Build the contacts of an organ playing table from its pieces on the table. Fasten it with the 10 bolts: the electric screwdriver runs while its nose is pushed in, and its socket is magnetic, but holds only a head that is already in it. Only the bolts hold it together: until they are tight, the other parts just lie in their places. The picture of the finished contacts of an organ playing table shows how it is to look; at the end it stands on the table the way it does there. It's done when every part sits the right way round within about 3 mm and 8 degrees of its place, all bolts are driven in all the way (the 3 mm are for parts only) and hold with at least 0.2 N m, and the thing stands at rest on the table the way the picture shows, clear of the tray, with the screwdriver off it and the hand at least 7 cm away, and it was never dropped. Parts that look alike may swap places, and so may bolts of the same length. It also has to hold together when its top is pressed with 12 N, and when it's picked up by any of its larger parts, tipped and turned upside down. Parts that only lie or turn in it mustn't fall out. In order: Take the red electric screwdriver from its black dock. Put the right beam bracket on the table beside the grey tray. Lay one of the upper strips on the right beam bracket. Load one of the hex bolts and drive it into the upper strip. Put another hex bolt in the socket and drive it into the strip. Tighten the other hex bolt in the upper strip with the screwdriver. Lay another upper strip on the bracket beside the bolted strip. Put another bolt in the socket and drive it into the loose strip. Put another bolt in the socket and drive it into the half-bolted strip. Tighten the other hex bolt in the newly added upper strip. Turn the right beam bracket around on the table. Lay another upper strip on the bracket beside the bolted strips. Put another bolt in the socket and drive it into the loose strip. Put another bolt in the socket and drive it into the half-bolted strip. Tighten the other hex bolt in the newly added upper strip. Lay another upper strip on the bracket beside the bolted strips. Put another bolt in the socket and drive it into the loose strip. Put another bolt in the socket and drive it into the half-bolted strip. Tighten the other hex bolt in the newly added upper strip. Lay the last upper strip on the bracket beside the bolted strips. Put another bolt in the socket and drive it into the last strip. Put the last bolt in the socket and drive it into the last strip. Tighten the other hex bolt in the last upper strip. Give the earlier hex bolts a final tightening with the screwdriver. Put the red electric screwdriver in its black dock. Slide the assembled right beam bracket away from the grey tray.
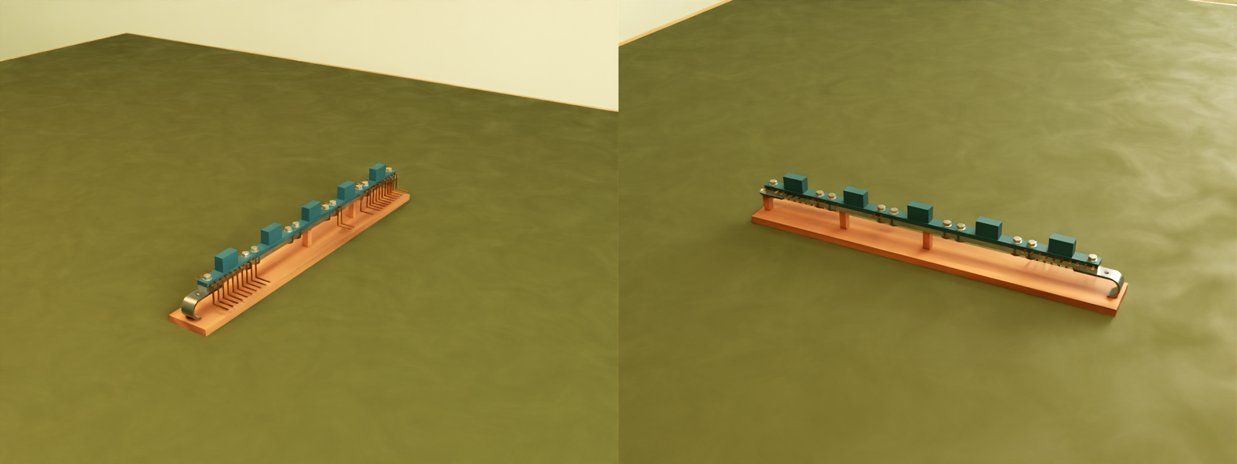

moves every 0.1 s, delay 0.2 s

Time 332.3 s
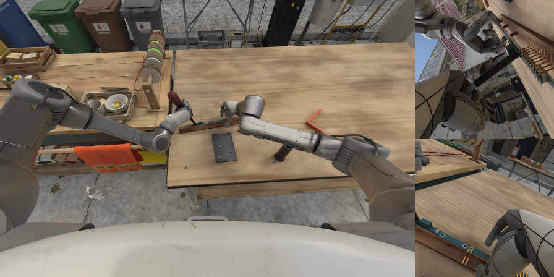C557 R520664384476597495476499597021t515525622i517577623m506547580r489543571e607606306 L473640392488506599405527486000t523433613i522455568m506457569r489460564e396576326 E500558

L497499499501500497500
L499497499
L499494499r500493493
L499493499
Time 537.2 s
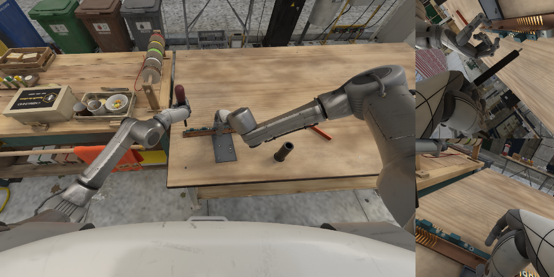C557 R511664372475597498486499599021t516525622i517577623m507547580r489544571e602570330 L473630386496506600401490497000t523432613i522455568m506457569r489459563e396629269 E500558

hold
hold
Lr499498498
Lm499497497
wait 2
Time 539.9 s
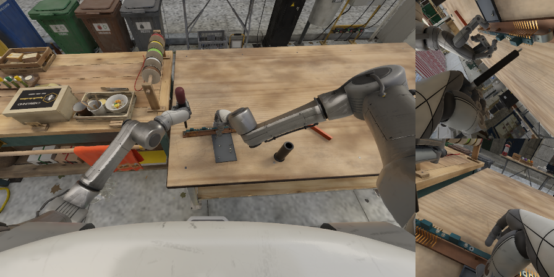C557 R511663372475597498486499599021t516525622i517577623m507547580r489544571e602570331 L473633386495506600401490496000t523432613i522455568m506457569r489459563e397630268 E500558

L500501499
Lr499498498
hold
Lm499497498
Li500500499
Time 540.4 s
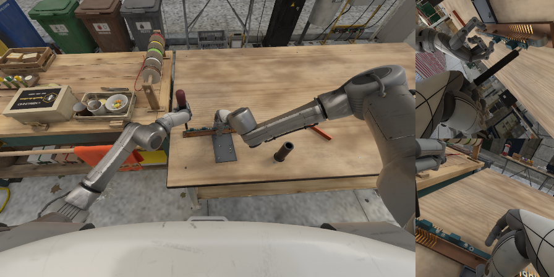C557 R511664372475597498486499599021t516525622i517577623m507547580r489544571e602570330 L473635385494506600401490495000t523432613i522455568m506456569r489460563e398630267 E500558

hold
Lr500498499
Lm500497497
hold
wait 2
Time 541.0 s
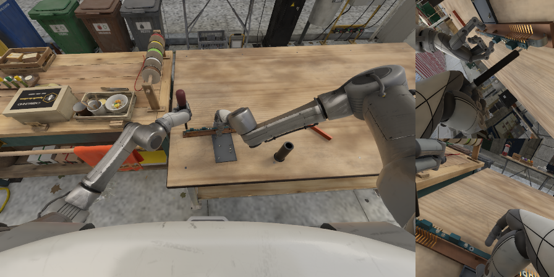C557 R511664372475597498486499599021t516525622i517577623m507547580r489544571e602570331 L473635385494506600401490495000t523432613i522455568m506457569r489459563e398630267 E500558

Lr501498498
hold
Li501499499
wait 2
Li500500499r499499498
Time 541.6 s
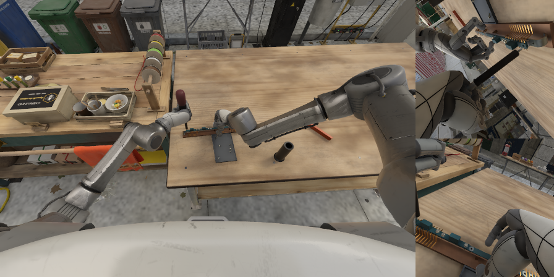C557 R511664372475597498486499599021t516525622i517577623m507547580r489544571e602570331 L473635385494506600401490495000t523432613i523455568m506457569r490459563e398630267 E500558

hold
Li499500499
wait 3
Lr500498499
hold
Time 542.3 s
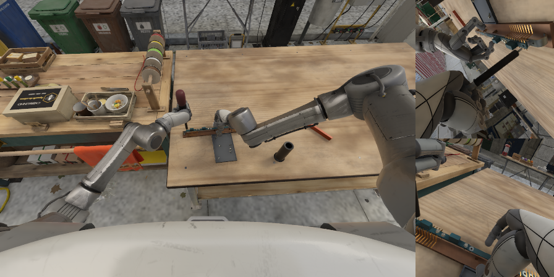C557 R511664372475597498486499599021t516525622i517577623m507547580r489544571e602570331 L473635385494506600401490495000t523432613i522455568m506457569r489460563e398630267 E500558

hold
hold
Lm501496498
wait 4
Lm499496498
hold
Li500501499
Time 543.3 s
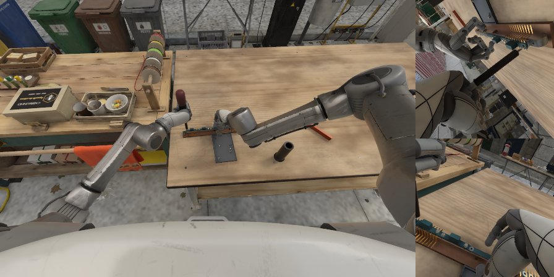C557 R511664372475597498486499599021t516525622i517577623m507547580r489544571e602570331 L473635385494506600401490495000t523432613i522455568m507456569r489459563e398630267 E500558

Lm500497497
hold
hold
hold
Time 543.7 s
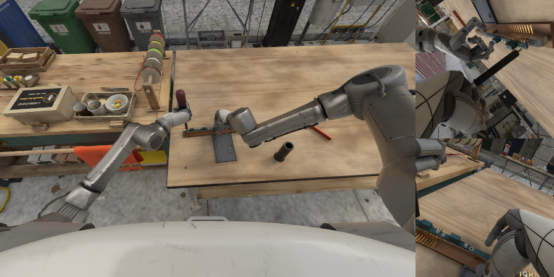C557 R511664372475597498486499599021t516525622i517577623m507547580r489544571e602570331 L473635385494506600401490495000t523432613i522455568m506456569r489459563e398630267 E500558

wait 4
Li499500498r499499498
hold
hold
hold
Li500500499r500498498
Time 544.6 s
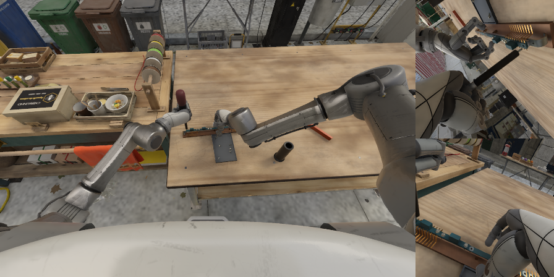C557 R511664372475597498486499599021t516525622i517577623m507547580r489544571e602570331 L473635385494506600401490495000t523432613i522455568m506457569r489460563e398630267 E500558

hold
hold
hold
hold
Lr500498498
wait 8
Lr500498499
hold
Li500499499
hold
hold
hold
Li500500499
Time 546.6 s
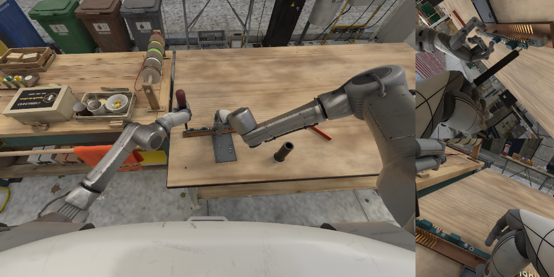C557 R511664372475597498486499599021t516525622i517577623m507547580r489544571e602570331 L473635385494506600401490495000t523432613i522455568m506457569r489459563e398630267 E500558

hold
hold
Lr500499498
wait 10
L500500498
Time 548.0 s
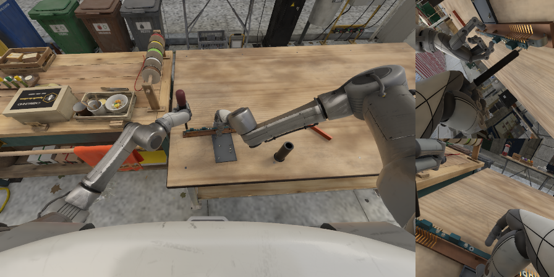C557 R511664372475597498486499599021t516525622i517577623m507547580r489544571e602570331 L473635385494506600401490495000t523432613i522455568m506457569r489460563e398630267 E500558

hold
L501500498r500498499
L501500498
hold
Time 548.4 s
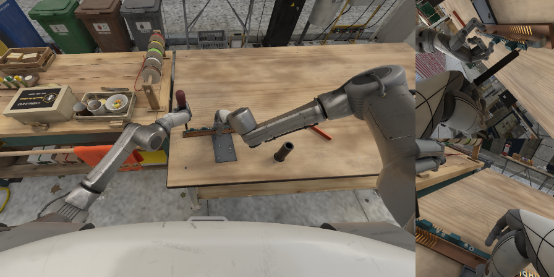C557 R511664372475597498486499599021t516525622i517577623m507547580r489544571e602570331 L473635385494506600401490495000t523432613i522455568m506457569r489460563e398630267 E500558

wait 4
Lm500496498
hold
hold
Lr499498498
hold
Li499501499
Lm500496497
hold
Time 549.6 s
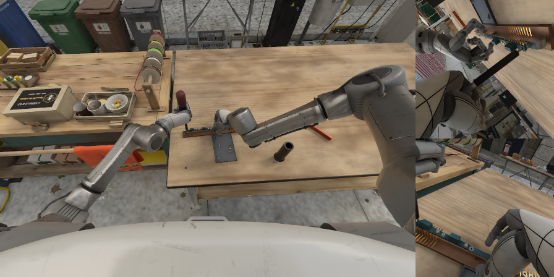C557 R511664372475597498486499599021t516525622i517577623m507547580r489544571e602570331 L473636385494506600401490495000t523432613i522455568m506456569r489459563e398630267 E500558

hold
hold
Lm500497497r500499498
hold
Li500500498
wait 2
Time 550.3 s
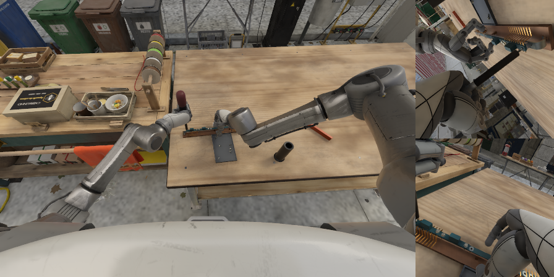C557 R511664372475597498486499599021t516525622i517577623m507547580r489544571e602570331 L473636385494506600401490495000t523432613i522455568m506457569r489459563e398630267 E500558

hold
Li500500499r501498498
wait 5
Lr499498499
hold
hold
hold
hold
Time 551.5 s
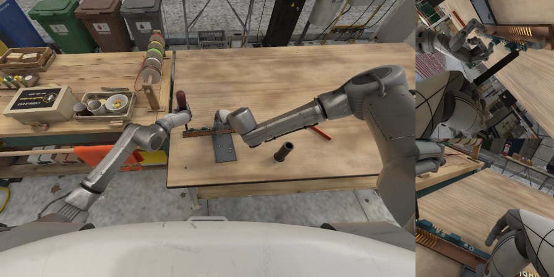C557 R511664372475597498486499599021t516525622i517577623m507547580r489544571e602570331 L473636385494506600401490495000t523432613i522455568m506457569r489459563e398630267 E500558

Lm500496498
hold
hold
Li500499499
hold
hold
Lr500499498
hold
Li500500499m500497497
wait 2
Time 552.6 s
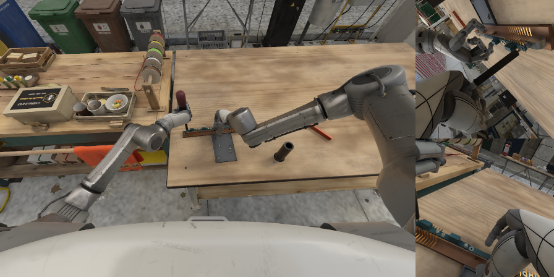C557 R511664372475597498486499599021t516525622i517577623m507547580r489544571e602570331 L473636385494506600401490495000t523432613i522455568m506456569r489459563e398630267 E500558

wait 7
Lr499498498
hold
hold
hold
Lm499496497
hold
Lr500498499
hold
hold
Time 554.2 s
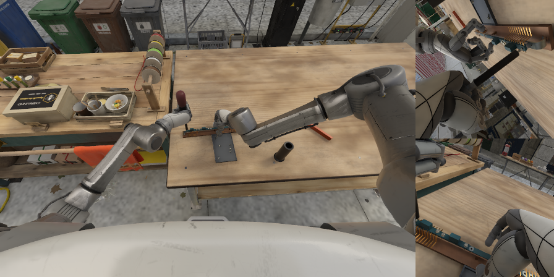C557 R511664372475597498486499599021t516525622i517577623m507547580r489544571e602570331 L473636385494506600401490495000t523432613i522455568m505457569r489459563e398630267 E500558

Li499501498m500496497
Lr501498498
hold
Lm501496497
hold
Li500500499
hold
Lr499499498
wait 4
Lr500498499
hold
hold
Lm499496498
hold
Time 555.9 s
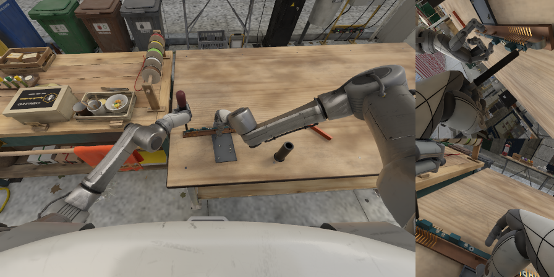C557 R511664372475597498486499599021t516525622i517577623m507547580r489544571e602570331 L473636385494506600401490495000t523432613i522455568m506457569r489459563e398630267 E500558

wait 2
Lm500497497
hold
L500498499499500499500
L500499499
Li500499499
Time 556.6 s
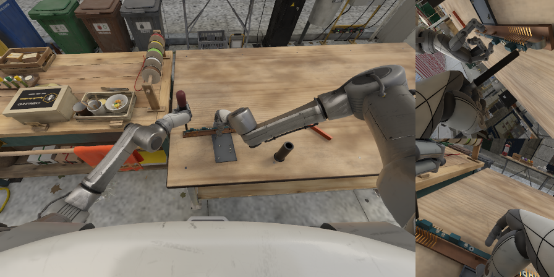C557 R511664372475597498486499599021t516525622i517577623m507547580r489544571e602570331 L473636385494506600401490495000t523432613i522455568m505457569r489459563e398630267 E500558

hold
L500499499m501497497
L500500499
hold
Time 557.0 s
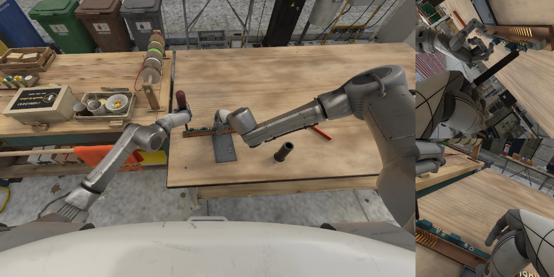C557 R511664372475597498486499599021t516525622i517577623m507547580r489544571e602570331 L473636385494507600401491495000t523432613i522455568m506457569r489459563e398630267 E500558

Lr499499498
hold
Li500500499
hold
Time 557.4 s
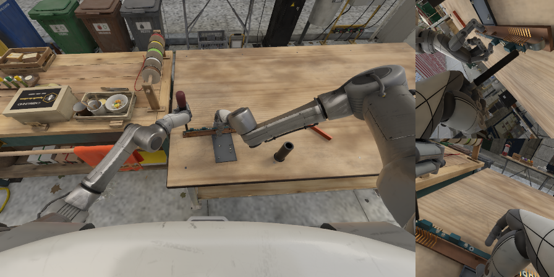C557 R511664372475597498486499599021t516525622i517577623m507547580r489544571e602570331 L473636385494507600401491495000t523432613i522455568m506457569r489459563e398630267 E500558

Lm499496498r500498498
hold
hold
Lr500498498
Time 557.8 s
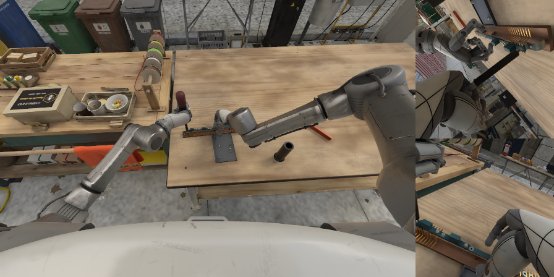C557 R511664372475597498486499599021t516525622i517577623m507547580r489544571e602570331 L473636385494507600401491495000t523432613i522455568m506457569r489459563e397630267 E500558

hold
hold
hold
hold
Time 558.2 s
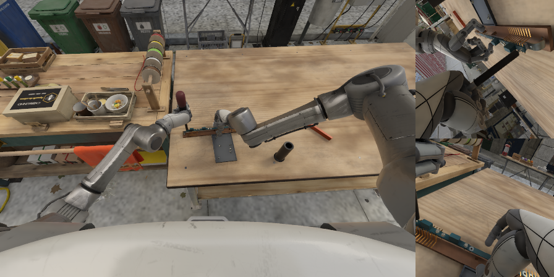C557 R511664372475597498486499599021t516525622i517577623m507547580r489544571e602570331 L473636385494507600401491495000t523432613i522455568m506456569r489459563e398630267 E500558

hold
Lm501497497
hold
Lr500498499
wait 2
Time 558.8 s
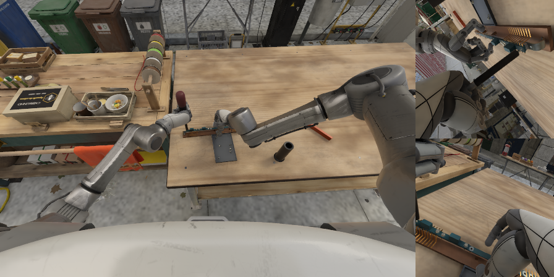C557 R511664372475597498486499599021t516525622i517577623m507547580r489544571e602570331 L473636385494507600401491495000t523432613i522455568m506457569r489459563e398630267 E500558

hold
hold
Lm499497498
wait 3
Lr500499498
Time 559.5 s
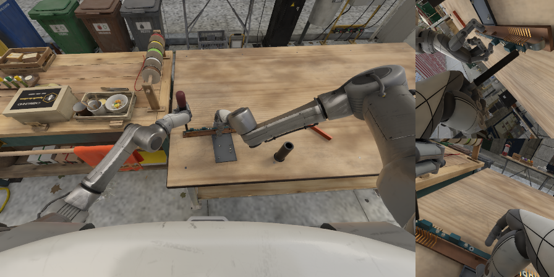C557 R511664372475597498486499599021t516525622i517577623m507547580r489544571e602570331 L473636385494507600401491495000t523432613i522455568m506457569r489459563e398630267 E500558

hold
hold
hold
hold
hold
